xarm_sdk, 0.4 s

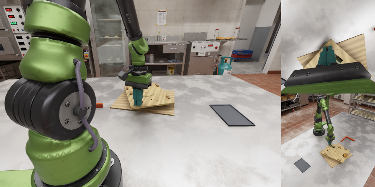R 304 -124 49, -5 3 -100, 45 89 1, 5. Camera -174 -122 314, 90 -2 -43, -3 -100 -1
arm.set_servo_cartesian([303.6, -123.6, 49.2, 179.6, -3.1, 153.4])
arm.set_gripper_position(45)

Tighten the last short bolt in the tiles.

arm.set_servo_cartesian([304.9, -121.9, 49.2, 179.9, -2.9, 135.8])
arm.set_gripper_position(58)
